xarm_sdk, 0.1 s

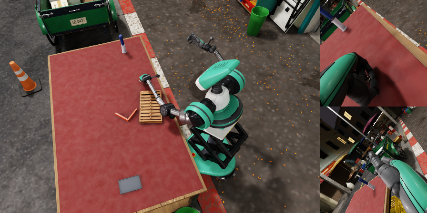R 608 -352 286, 64 76 4, 76 -64 3, 0, tips 64 96 80, 23 80 105, 5 84 111, -13 78 105, -32 68 91. L 736 56 -4, 3 -3 -100, -86 52 -4, 0, tips 17 -38 106, 19 -51 108, 7 -43 71, -10 -40 63, -21 -39 57. Base. Camera -275 955 1579, 39 -41 -83, -74 -67 -2
right.set_servo_cartesian([607.7, -352.2, 286.2, 42.6, -87.2, -172.7])
right.set_gripper_position(0)
right.move_thumb(64.4, 95.7, 79.9)
right.move_index(23.4, 80.2, 104.7)
right.move_middle(4.9, 84.1, 110.8)
right.move_ring(-13.1, 78.0, 105.3)
right.move_little(-31.8, 68.3, 91.0)
left.set_servo_cartesian([735.5, 56.3, -4.4, -177.7, -0.5, -121.1])
left.set_gripper_position(0)
left.move_thumb(17.4, -38.0, 105.9)
left.move_index(19.3, -51.1, 107.7)
left.move_middle(6.8, -43.4, 71.2)
left.move_ring(-9.9, -40.4, 63.4)
left.move_little(-21.0, -39.5, 57.3)
base.move(0.0, 0.0, 0.0)

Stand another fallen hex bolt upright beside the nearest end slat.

right.set_servo_cartesian([607.8, -352.3, 285.7, 41.9, -87.2, -172.0])
right.move_thumb(64.6, 96.0, 80.0)
right.move_index(22.9, 79.5, 105.1)
right.move_middle(4.9, 84.3, 110.9)
right.move_ring(-13.0, 78.1, 105.3)
left.set_servo_cartesian([735.3, 56.5, -5.3, -177.9, -0.3, -121.2])
left.move_thumb(17.5, -37.9, 105.6)
left.move_index(19.5, -49.8, 107.2)
left.move_middle(6.7, -43.4, 71.1)
left.move_ring(-10.0, -40.4, 63.9)
left.move_little(-20.9, -39.3, 57.1)
base.move(-0.1, 0.1, 0.0)
